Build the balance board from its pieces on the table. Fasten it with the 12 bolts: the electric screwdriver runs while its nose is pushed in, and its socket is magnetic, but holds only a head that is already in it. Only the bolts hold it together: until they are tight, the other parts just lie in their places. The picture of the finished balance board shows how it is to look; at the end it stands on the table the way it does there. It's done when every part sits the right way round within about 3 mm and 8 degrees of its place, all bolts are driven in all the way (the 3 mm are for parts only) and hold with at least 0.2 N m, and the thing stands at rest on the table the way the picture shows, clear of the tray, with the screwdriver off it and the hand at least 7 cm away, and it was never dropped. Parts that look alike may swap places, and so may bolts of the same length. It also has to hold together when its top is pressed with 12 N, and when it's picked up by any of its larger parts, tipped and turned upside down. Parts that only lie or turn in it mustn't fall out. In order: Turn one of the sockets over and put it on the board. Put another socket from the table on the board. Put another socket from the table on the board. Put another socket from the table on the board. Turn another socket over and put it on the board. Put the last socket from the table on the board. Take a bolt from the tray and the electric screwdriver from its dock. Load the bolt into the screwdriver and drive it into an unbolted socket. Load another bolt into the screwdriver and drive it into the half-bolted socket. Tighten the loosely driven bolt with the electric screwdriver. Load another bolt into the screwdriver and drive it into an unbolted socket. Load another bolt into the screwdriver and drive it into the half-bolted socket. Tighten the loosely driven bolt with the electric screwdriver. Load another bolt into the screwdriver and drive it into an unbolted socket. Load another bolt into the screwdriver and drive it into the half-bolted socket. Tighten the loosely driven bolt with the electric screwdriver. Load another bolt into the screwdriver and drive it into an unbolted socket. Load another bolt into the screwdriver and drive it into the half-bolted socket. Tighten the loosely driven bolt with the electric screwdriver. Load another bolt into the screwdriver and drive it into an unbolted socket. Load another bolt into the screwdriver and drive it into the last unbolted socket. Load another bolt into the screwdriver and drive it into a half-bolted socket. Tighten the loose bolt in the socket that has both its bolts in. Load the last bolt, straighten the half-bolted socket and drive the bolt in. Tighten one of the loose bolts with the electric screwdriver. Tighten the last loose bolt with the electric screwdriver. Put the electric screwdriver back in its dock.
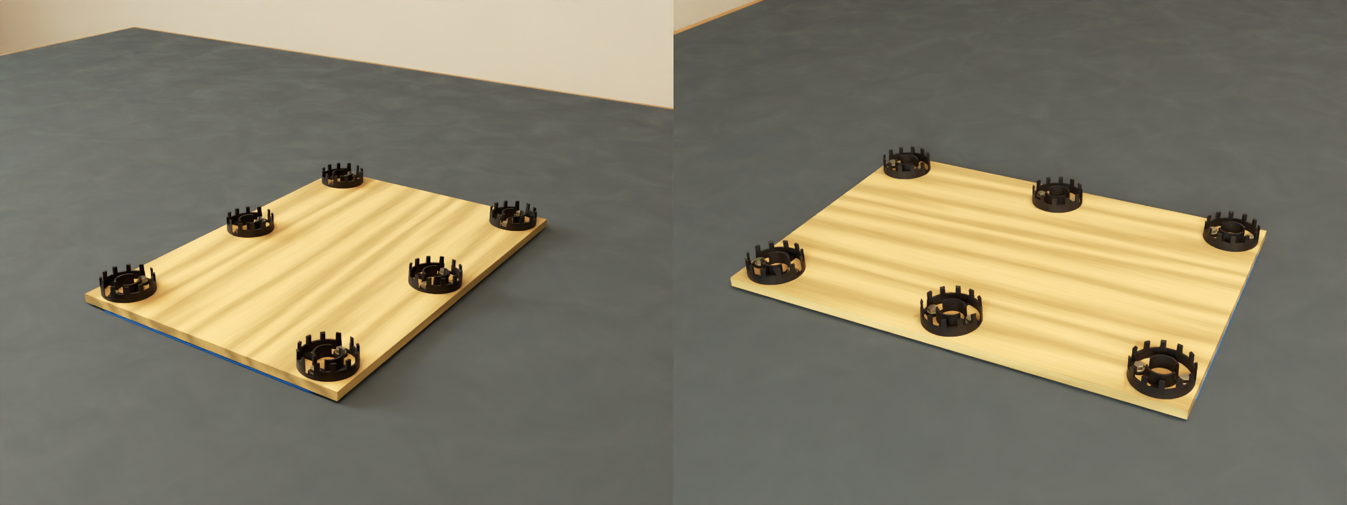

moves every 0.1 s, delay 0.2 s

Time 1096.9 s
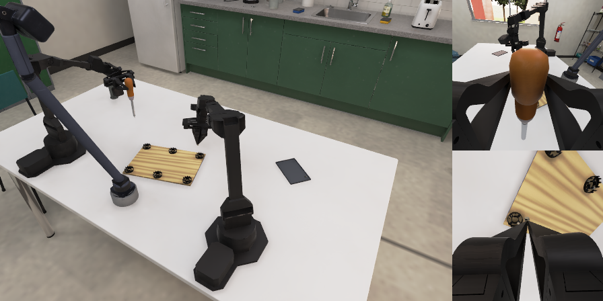C538 R471691505478598502407480469002 L398656556571526434434492425037

R518485494499525505500 L573492490
R518485493499525505500 L573490486503500495500
R518486493498525505500 L571488481
R518486492498525505500 L570487476502500494500
R517487492498525505500 L568487470
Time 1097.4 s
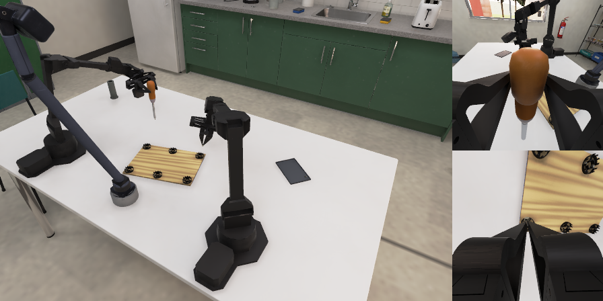C538 R478690502475597504403475504002 L424659552570529435433496426037

R517488492498525505500 L567487465501500494500
R516488491498525505500 L564486461500499494500
R517489491498526505500 L561485457499499493500
R517489491498526505500 L556484454
R517489491498525505500 L552484451498500494500
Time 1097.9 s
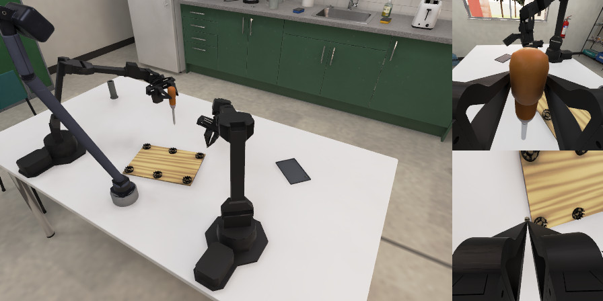C538 R485689497472596506413471541002 L451660539571528436433499426037

R516489491498525505500 L550485449498500494500
R515489491497525505500 L548486446497500494500
R514490491497525505500 L546486444497500493500
R513491490497525505500 L541486444497500494500
R512492490497525505500 L535486446496500494500
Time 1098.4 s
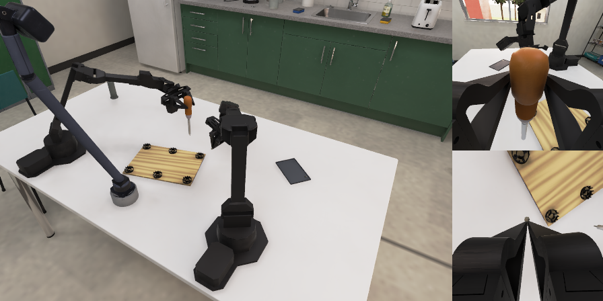C538 R490689493469595509431471567002 L468662521572525435433499426037

R512492490497525505500 L528488452
R512493490497525505500 L521491462497500494500
R512493490497525505500 L514495474
R512493489497525505500 L508500487498499496500
R512493489497525505500 L503501497499499497500
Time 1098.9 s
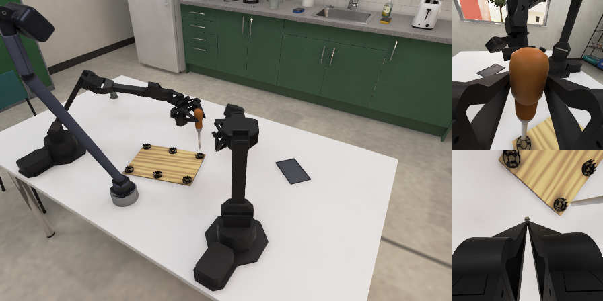C538 R495689488467594512462475589002 L480667501571522434432498426037

R512494489497525506500 L501498503
R512495489497525506500 L500497504
R512495489497525506500
R511496488497525506500
R511496488497525506500
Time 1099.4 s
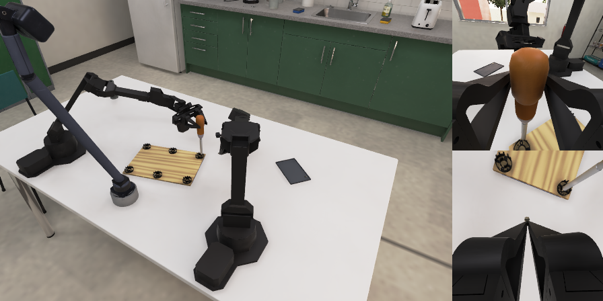C538 R499689484466593516492480598002 L480672500572522434433498426037

R511496488496525506500
R511496489496524506500
R510497490497523505500
R508497491498520505500
R506497493498517504500
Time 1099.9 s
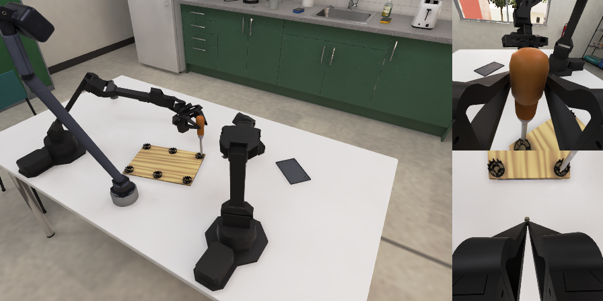C538 R502690478465592520525489596002 L480673500572522434433498426037

R505496495499513503500
R503495498500509502500
hold
R502495501
hold
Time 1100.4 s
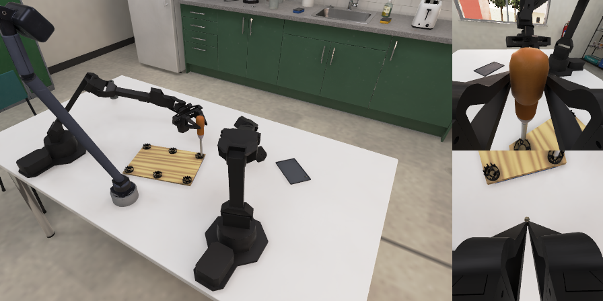C538 R504691476465591522543495590002 L480673500572522434433498426037

hold
hold
hold
hold
hold
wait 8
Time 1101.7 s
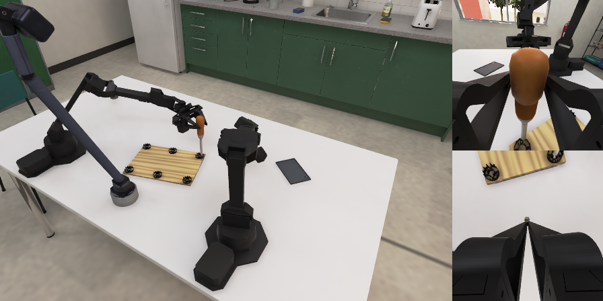C538 R504691475465591522544495590002 L480673500572522434433498426037

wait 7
R501494502
hold
hold
hold
hold
hold
hold
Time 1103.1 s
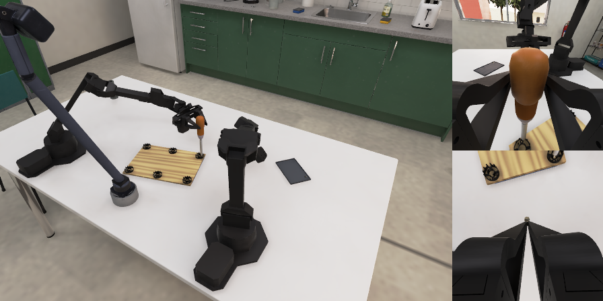C538 R504691475465591522544495590002 L480673500572523434433498426037

hold
hold
hold
hold
hold
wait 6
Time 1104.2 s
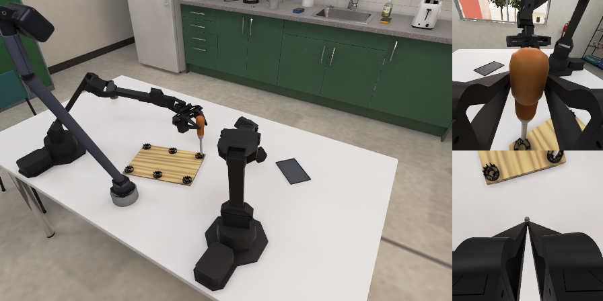C538 R504691475465591522544495590002 L480673501572523434433498426037

hold
hold
hold
hold
hold
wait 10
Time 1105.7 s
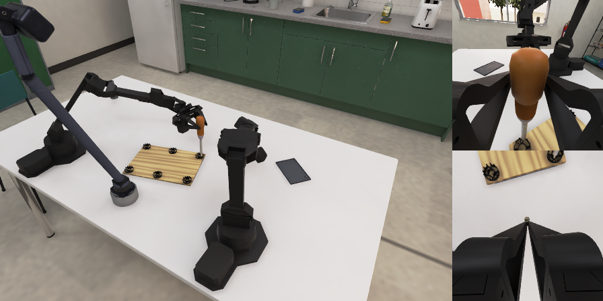C538 R504691475465591522544495590002 L480673501572523434433498426037

hold
hold
hold
hold
hold
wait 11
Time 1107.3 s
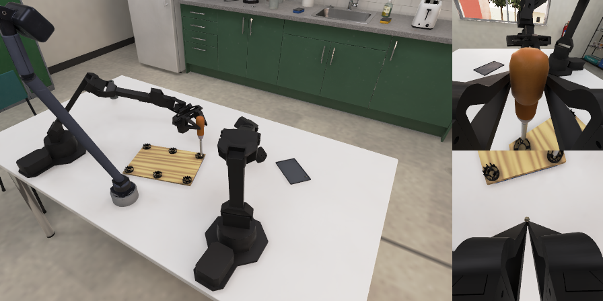C538 R504691475465591522544495590002 L480674501572523434433498426037

hold
hold
hold
hold
hold
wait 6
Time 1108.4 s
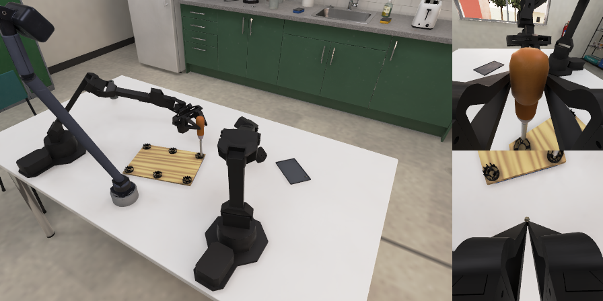C538 R504691475465591522544495590002 L480674501572523434433498426037

hold
hold
hold
hold
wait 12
L501483504
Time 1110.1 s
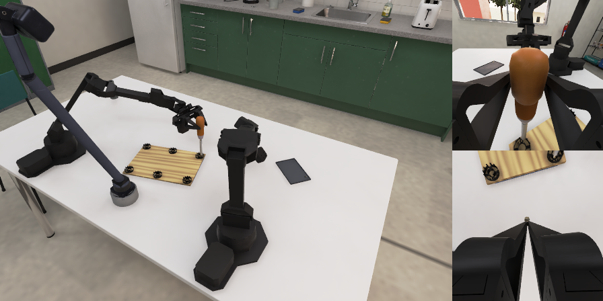C538 R504691475465591522544495590002 L480674501572523434433498426037

L502485506
L502487507
L503489507
L503487506
L503486504
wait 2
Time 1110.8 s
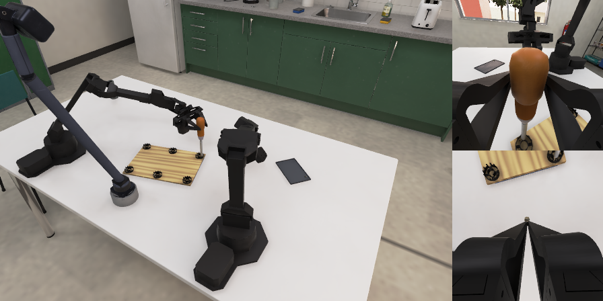C538 R504691475465591522544495590002 L480676502572523434433497426037

L503482501
hold
hold
hold
hold
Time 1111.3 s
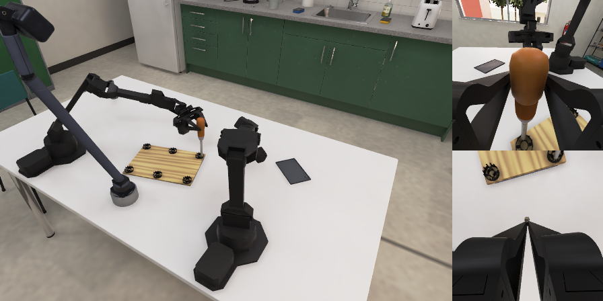C538 R504691475465591522544495590002 L481676502572523434433497426037

hold
hold
hold
hold
hold
hold
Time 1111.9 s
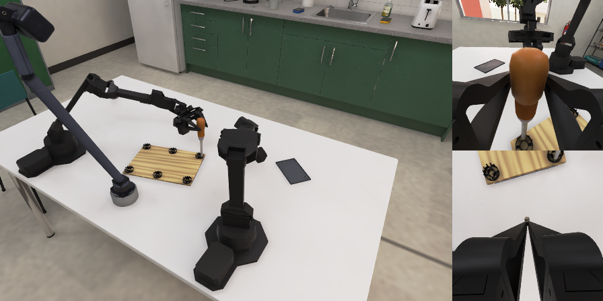C538 R504691475465591522544495590002 L481677502572523434433497426037

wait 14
L503479501
L503476500
L504472499
L504470498
L503470496
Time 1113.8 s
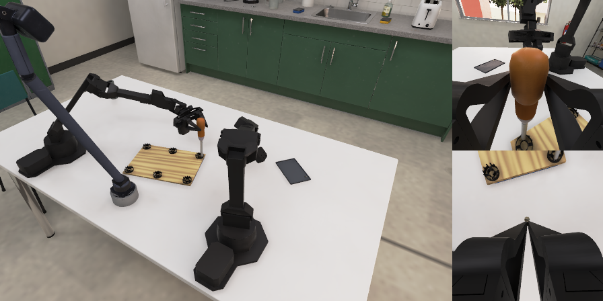C538 R504691475465591522544495590002 L481677502572523434433497426037

L503471496
L502472496
L501473497
L501475497
L500476497
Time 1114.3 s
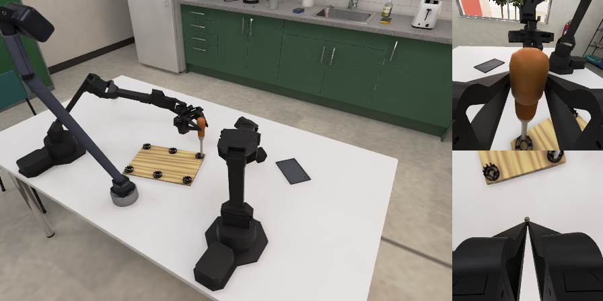C538 R504691475465591522544495590002 L481676502572524434433496426037

L499477497
L498478497
L498478497
hold
hold
hold
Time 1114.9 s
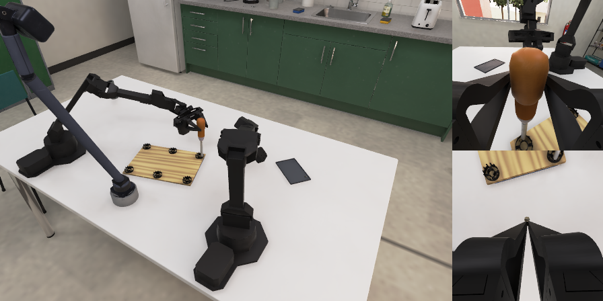C538 R504691475465591522544495590002 L481677502572523434433497426037

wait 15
L500476498
L501478500
L502478502
L502479503
L503480505
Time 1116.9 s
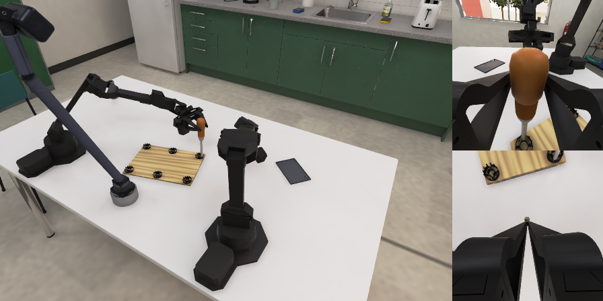C538 R504691475465591522544495590002 L481677502572523434433497426037

L504480506
L505480508
L505481508
L504481508
hold
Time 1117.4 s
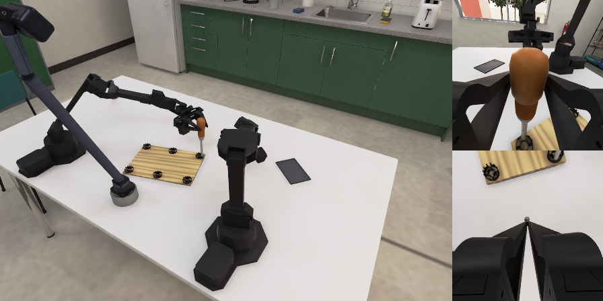C538 R504691475465591522544495590002 L481677502571523434433497426037

L503482506
hold
hold
hold
hold
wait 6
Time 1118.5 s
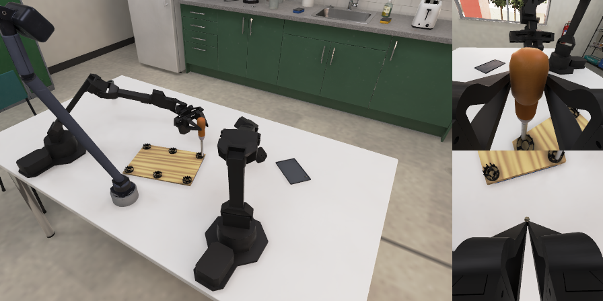C538 R504691475465591522544495590002 L481677503571522434432497426037

hold
hold
hold
hold
hold
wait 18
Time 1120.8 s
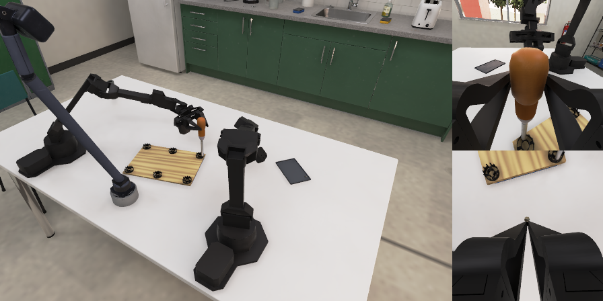C538 R504691475465591522544495590002 L481677503571522434432497426037

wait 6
L503482505
L503481506
L503481507
L503482508
hold
hold
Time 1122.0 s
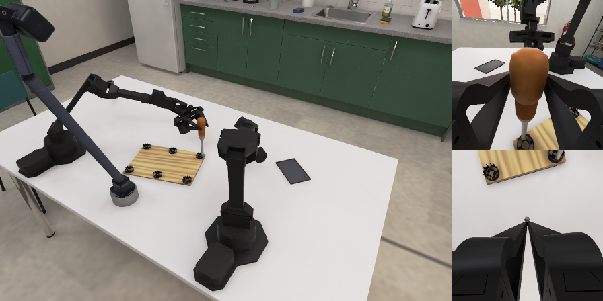C538 R504691475465591522544495590002 L481677503571522434432497426037

L503480507499499496500
hold
hold
hold
hold
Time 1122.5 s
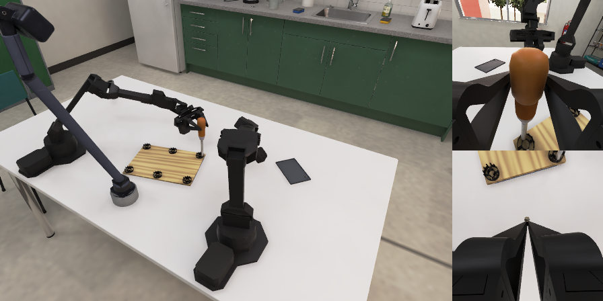C538 R504691475465591522544495590002 L481677503571523434432497426037

hold
hold
L503480507
hold
hold
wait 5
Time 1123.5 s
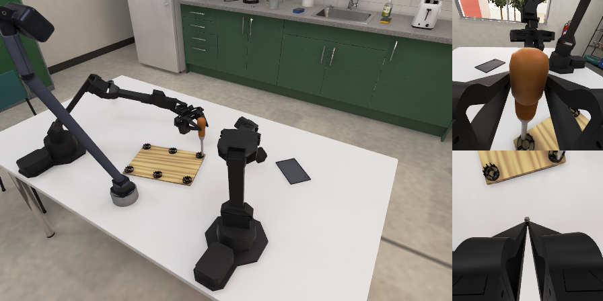C538 R504691475465591522544495590002 L481677504571523434432497426037

hold
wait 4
L503480508
L504481508
L504482508
hold
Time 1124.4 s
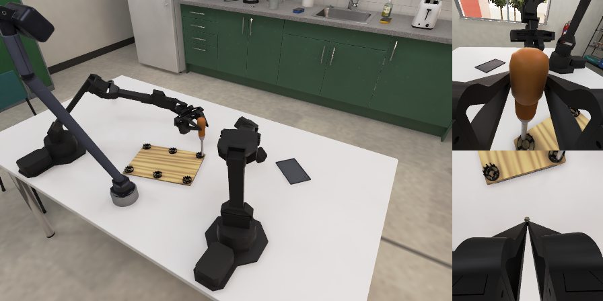C538 R504691475465591522544495590002 L481677504571523434432497426037

L504482506
hold
hold
L504482505
hold
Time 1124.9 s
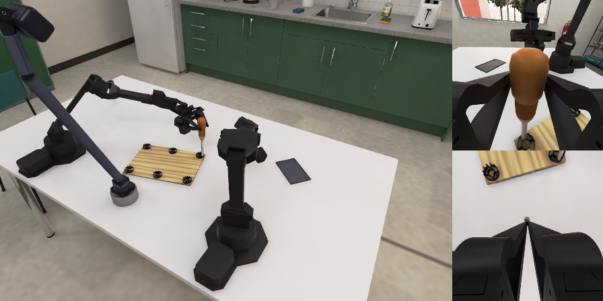C538 R504691475465591522544495590002 L481677504571522433432497426037

hold
hold
hold
hold
hold
L504482505
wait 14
L504481504
L504476501
L504471497
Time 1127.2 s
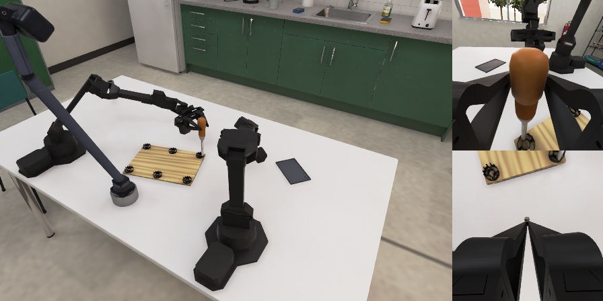C538 R504691475465591522544495590002 L482677504571522434432497426037

L504468498
L503467499
L502466499
L501467500
L500470500
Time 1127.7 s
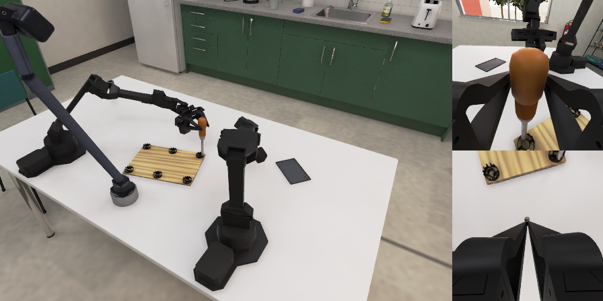C538 R504691475465591522544495590002 L482677504572524434433496426037

L498472500
L498474500
L497475501
L497475502
hold
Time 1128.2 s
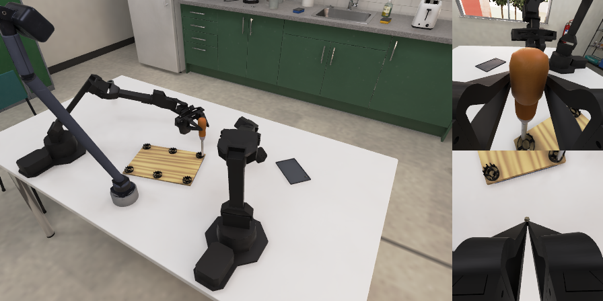C538 R504691475465591522544495590002 L482677504572523434433496426037

L498476502
hold
L499476502
hold
hold
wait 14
